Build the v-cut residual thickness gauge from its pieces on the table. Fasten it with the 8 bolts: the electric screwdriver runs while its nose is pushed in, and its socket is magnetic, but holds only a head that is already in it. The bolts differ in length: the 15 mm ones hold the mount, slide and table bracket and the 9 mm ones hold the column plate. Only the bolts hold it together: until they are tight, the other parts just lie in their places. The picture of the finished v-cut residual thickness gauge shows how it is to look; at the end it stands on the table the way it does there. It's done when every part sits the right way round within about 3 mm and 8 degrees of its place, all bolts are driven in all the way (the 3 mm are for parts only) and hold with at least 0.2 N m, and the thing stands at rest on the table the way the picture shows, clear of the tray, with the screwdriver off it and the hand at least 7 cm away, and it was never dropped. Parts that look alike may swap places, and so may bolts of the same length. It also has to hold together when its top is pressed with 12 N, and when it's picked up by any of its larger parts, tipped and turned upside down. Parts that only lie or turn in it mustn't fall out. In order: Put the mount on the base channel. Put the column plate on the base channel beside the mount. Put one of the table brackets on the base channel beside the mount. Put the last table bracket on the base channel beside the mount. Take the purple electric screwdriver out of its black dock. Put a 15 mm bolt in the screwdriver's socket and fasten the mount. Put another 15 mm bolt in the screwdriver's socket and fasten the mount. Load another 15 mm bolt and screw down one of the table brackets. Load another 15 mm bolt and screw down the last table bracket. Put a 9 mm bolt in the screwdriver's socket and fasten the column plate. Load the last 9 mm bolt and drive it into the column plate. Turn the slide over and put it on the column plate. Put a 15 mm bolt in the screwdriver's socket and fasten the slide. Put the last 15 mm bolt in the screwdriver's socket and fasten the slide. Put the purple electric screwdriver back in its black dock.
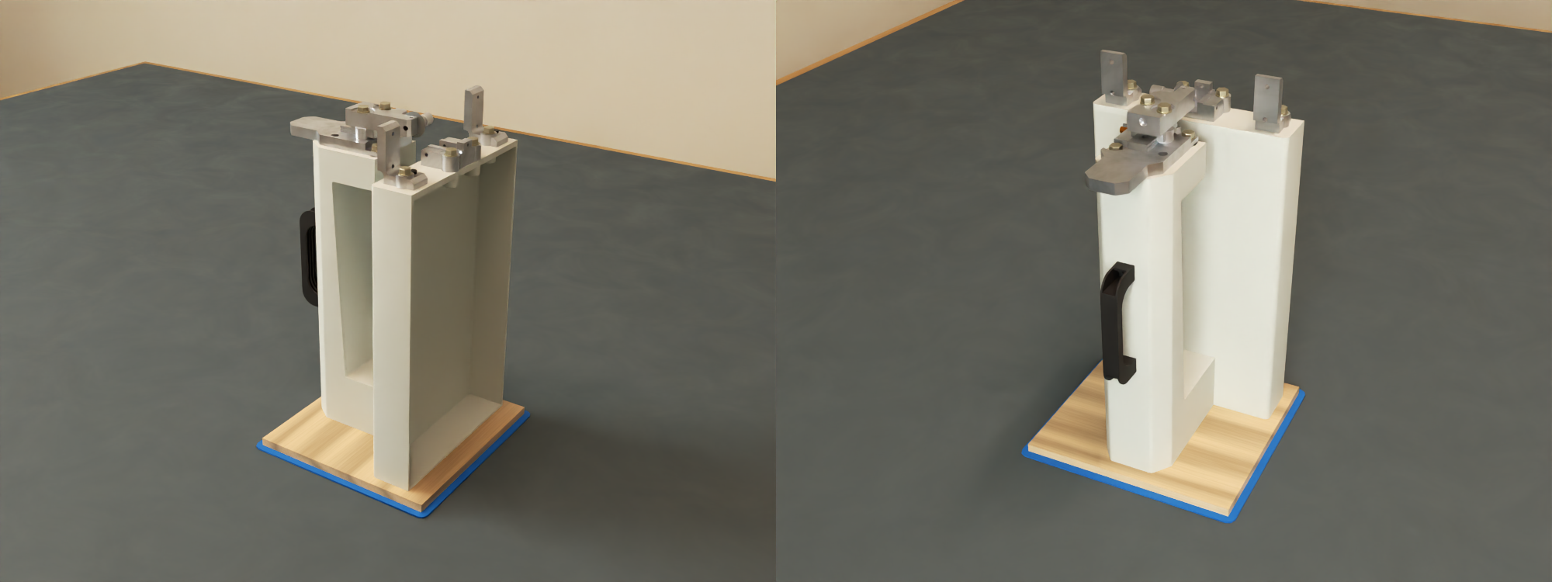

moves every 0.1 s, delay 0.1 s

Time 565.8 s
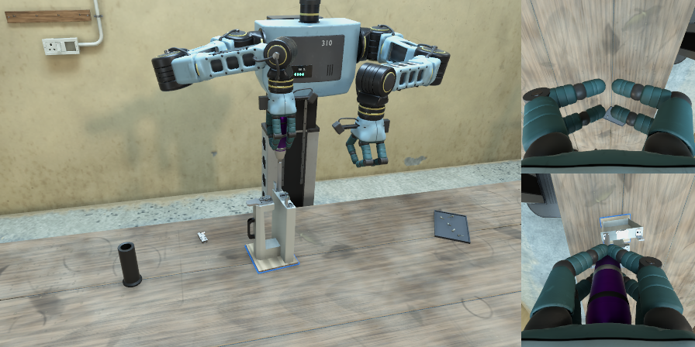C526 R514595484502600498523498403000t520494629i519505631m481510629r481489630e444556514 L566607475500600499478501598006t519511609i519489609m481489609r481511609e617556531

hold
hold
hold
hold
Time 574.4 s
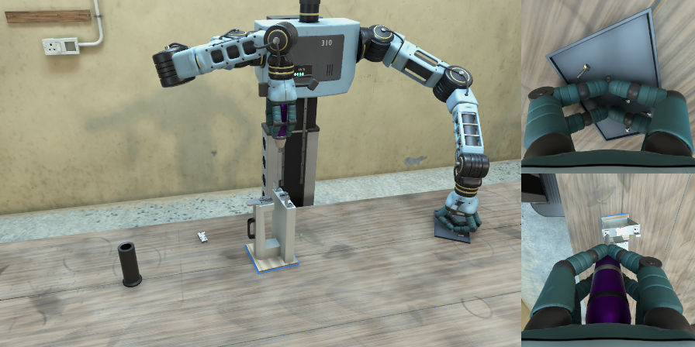C526 R514587484501600499523499403000t520494629i519505631m481510629r481489630e446553513 L650675504500600497425502567000t519506608i519494608m481493607r481507607e654579569

Lt500500499i500502498m500502499r500498499
Lt500499499i500504498m500504499r500496499
hold
R500498501 L500504502m500503500r500497500
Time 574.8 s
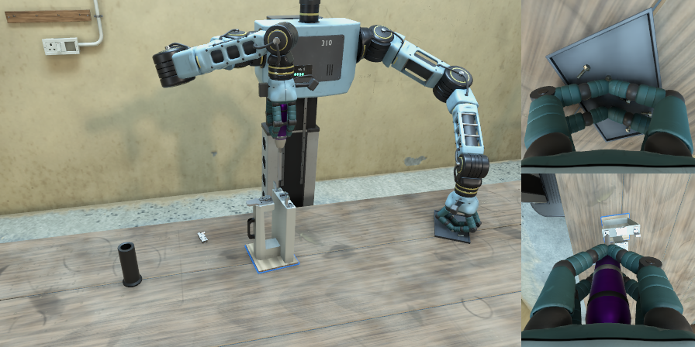C526 R514587484501600499523499403000t520494629i519505631m481510629r481489630e446553513 L650675504500600497425502567000t519506608i519495607m481494607r481506607e654579569

L500503502
L500499502
L499493502
L499489502i500502499
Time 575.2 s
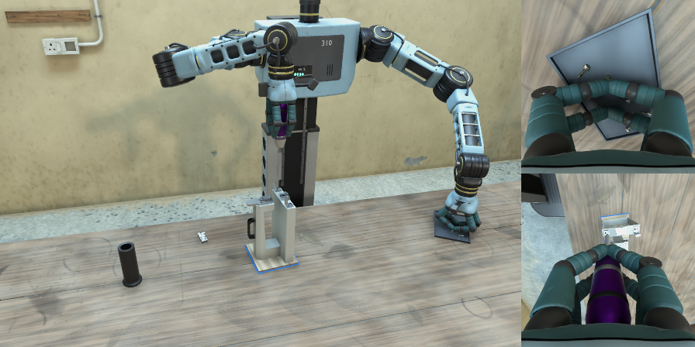C526 R514587484501600499523499403000t520494629i519505631m481510629r481489630e446553513 L650674504500600497425502567000t519506608i519496608m481494608r481506608e655579570

L499487501t500498499i500503499m500504498r500496498
Lt500497499i500503498m500505497r500495497
Lt500497498i500504497m500505496r500495496
Lt500496498i500505497m500506496r500494496
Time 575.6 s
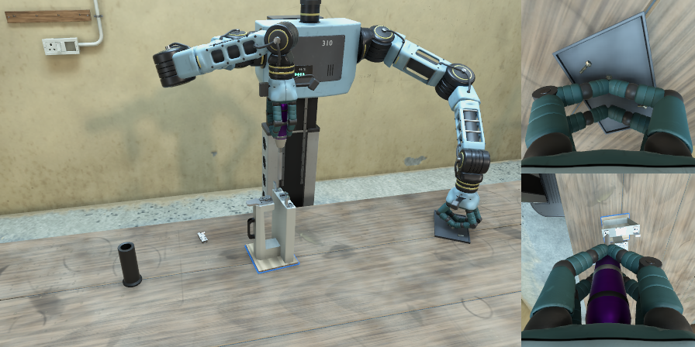C526 R514587484501600499523499403000t520494629i519505631m481510629r481489630e446553513 L650671504500600497425502567000t519505608i519496608m481494609r481506608e656578571

L500499501t500496497i500506495m500507495r500493495
hold
Lt500495496i500507494m500508494r500492494
Li500508494
Lm500509494r500491494
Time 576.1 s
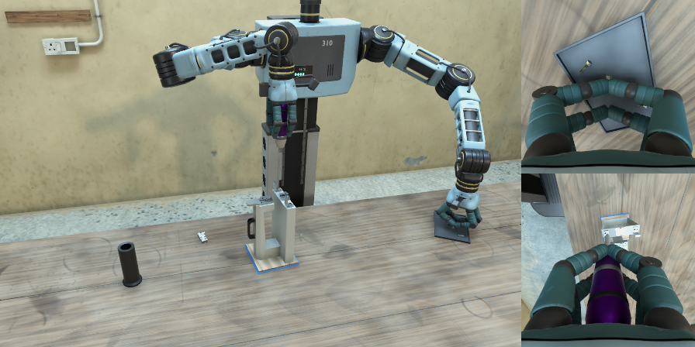C526 R514587484501600499523499403000t520494629i519505631m481510629r481489630e446553513 L650671504500600497425502567000t519505608i519496608m481495608r481506608e656578571

Lt500494495i500509493m500509493r500491493
Lm500510493r500490493
Li500510492m500510492r500490492
hold
Lt500495496i500508494m500508494r500492494
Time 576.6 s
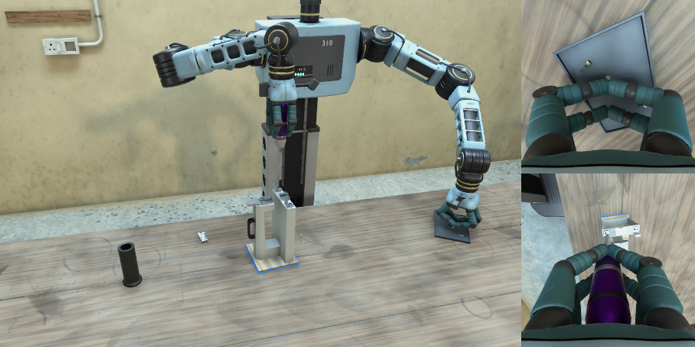C526 R514587484501600499523499403000t520494629i519505631m481510629r481489630e446553513 L650671504500600497425502567000t519505608i519496608m481495608r481505608e656578571

Lt500497498i500505497m500505497r500495497
Lt500498499i500503498m500503498r500497498
hold
hold
hold
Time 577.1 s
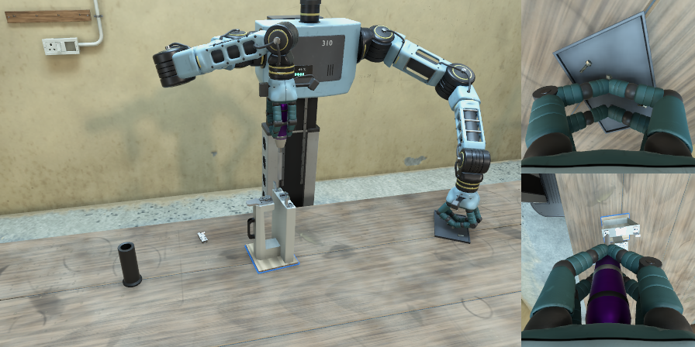C526 R514587484501600499523499403000t520494629i519505631m481510629r481489630e446553513 L650671504500600497425502567000t519505609i519496609m481494609r481506609e656578571

hold
hold
hold
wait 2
L499498501m500504497r500496497
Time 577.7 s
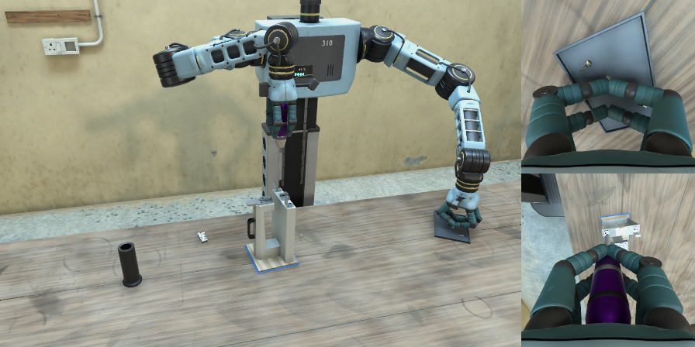C526 R514587484501600499523499403000t520494629i519505631m481510629r481489630e446553513 L650671504500600497425502567000t519505609i519496609m481494609r481506609e656578571

R500499500500500498500 L498494501
R500499498500500496500 L496487500500501500500
R499499496501500492500 L492477498500503500500
R499500494502500488500 L486467496500506499500
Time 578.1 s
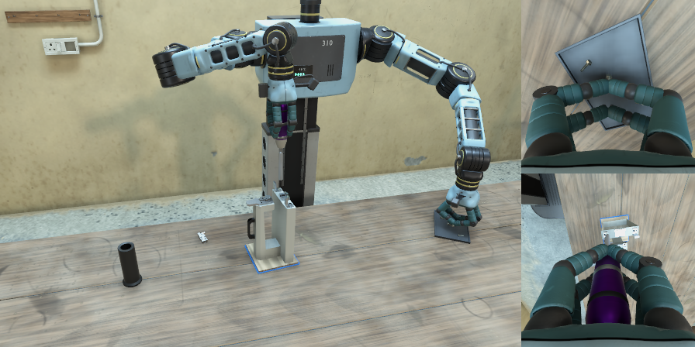C526 R514587483505600499522498403000t520494629i519505631m481510629r481489630e444554514 L649668504500600497426502567000t519505609i519496609m481494609r481506609e657576571

R499502492504499484500 L478458494500508499500
R499504490504500481500 L471452491500509499500
R499504489504500479500 L464451489501509499500e499484488
R499505488504500478500 L459453487501509499500
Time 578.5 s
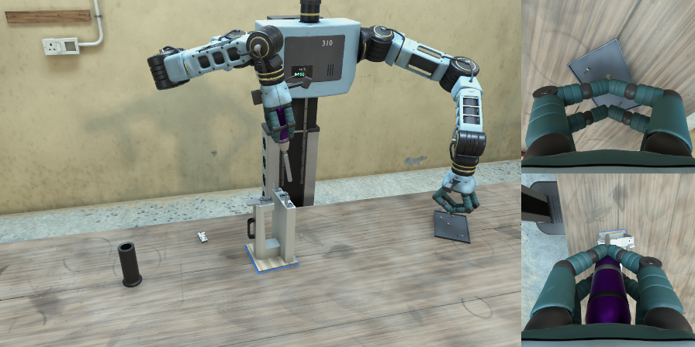C526 R515588481523597504523498403000t520494629i519505631m481510629r481489630e441556517 L642655501501600497432503573000t519505609i519496609m481494609r481506609e658572572

R499507488504500478500 L455456486501509499500
R499508489504500478500 L453459485501510499500
R498509489504500478500 L453460485501510499500
R499508490505500478500 L452461485501510499500
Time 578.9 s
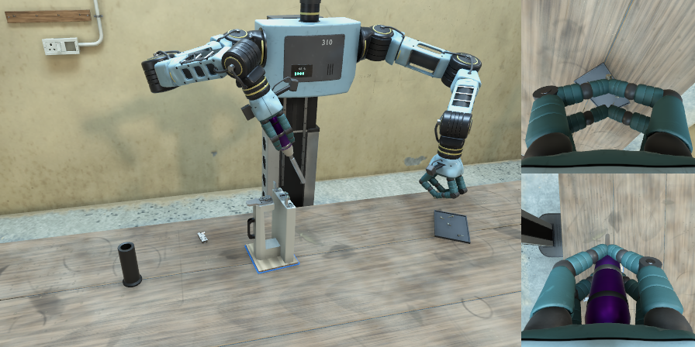C526 R515591476547588509522498403000t520494629i519505631m481510629r481489630e435559522 L627640496502600497441503581000t519505608i519496608m481494609r481506609e657568566

R499509490505500478500 L451463485501509499500
R500509490504500478500 L451464485501509499500
R501511490504500478500 L449466484501510500500
R501511490504500478500 L447467483501510500500
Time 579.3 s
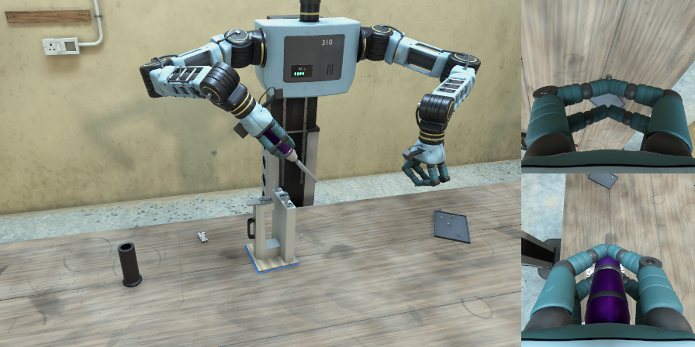C526 R516594472570570514522498402000t520494629i519505631m481510629r481489630e432564526 L608626489503600498452503588000t519505608i519496608m481494609r481506609e649565553

R501512490505500479500 L447469483501510500500
R501512490505500479500 L447469483501509499500
R501512491505500479500e507517498 L447471484500509499500
R502512492504501478500 L447473485500509499500
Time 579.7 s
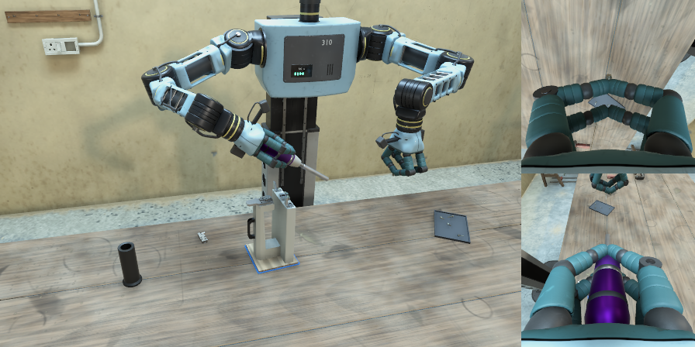C526 R517598468585549518522499402000t520494629i519505631m481510629r481489630e434570526 L589615483504600499462502592000t519505608i519496608m481494609r481506609e636561541

R501513493504501478500 L449476485500509499500
R501514494504500479500 L453479485500509500500
R502514495504500479500 L460485488500508500500
R503513496505500479500e523530496 L467490490500506500500
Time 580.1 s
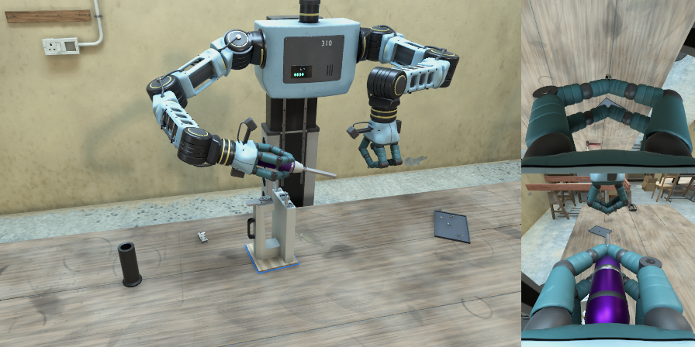C526 R517602466594527520521498402000t520494629i519505631m481510629r481489630e436576526 L574608477505600500471501596000t519505609i519496608m481494609r481506609e625558534

R505512497504500481500 L478495494500504500500
R506511499504500483500e526530498 L486497497
R508509501503500488500 L494499500499501500500
R510506503502500491500e518520500 L498499501
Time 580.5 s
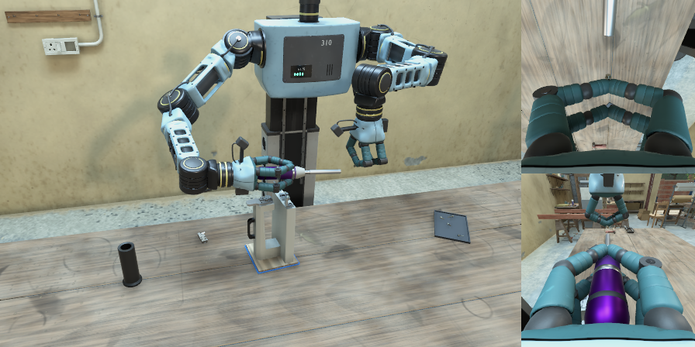C526 R518606464598504521521499402000t520494629i519505631m481510629r481489630e443585525 L566607475505600500475501597000t519505609i519496608m481494609r481506609e615556531

R509502503
R507500503
Re506505499
R503499502
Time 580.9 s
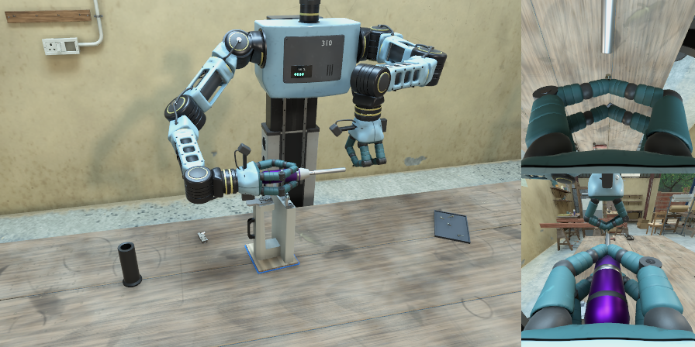C526 R521607464598498521521499402000t520494629i519505631m481510629r481489630e448591526 L566607475505600500476502597000t519505609i519496608m481494609r481506609e614556531

hold
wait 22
R501498502
R502498503
R504497504
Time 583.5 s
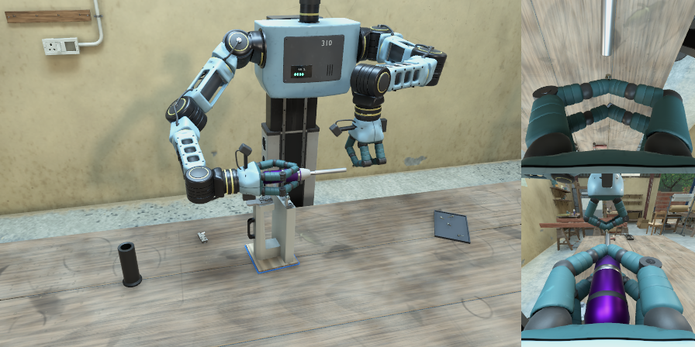C526 R521607464598499521521499402000t520494629i519505631m481510629r481489630e448591526 L566607475505600500476502597000t519505609i519496608m481494609r481506609e614556531

R506496505e504506501
R507496505
R508496505
R507496504
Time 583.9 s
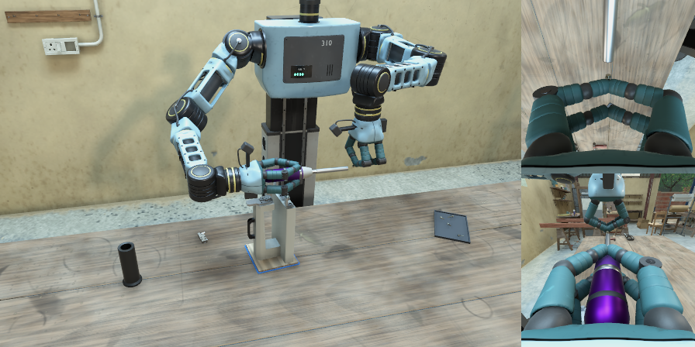C526 R523606465598499521521499402000t520494629i519505631m481510629r481489630e449593527 L566607475505600500476502597000t519505609i519496608m481494609r481506609e614556531

R507496504
hold
R503497503
hold
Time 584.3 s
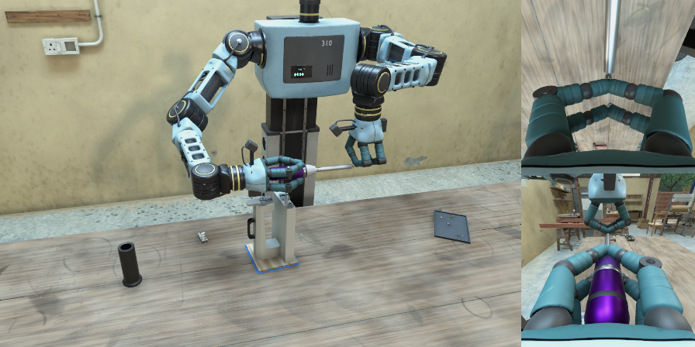C526 R525605466598499521521499402000t520494629i519505631m481510629r481489630e449593528 L566607475505600500476502597000t519505609i519496608m481494609r481506609e614556531

hold
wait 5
R502499502
R503499502
R505499502
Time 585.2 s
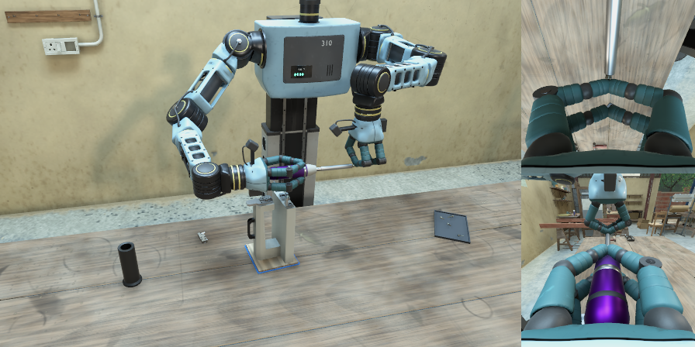C526 R525605466598498521521499402000t520494629i519505631m481510629r481489630e449593528 L566607475505600500476502597000t519505609i519496608m481494609r481506609e614556531

R506499502
R507499502
R506498503
R507498503
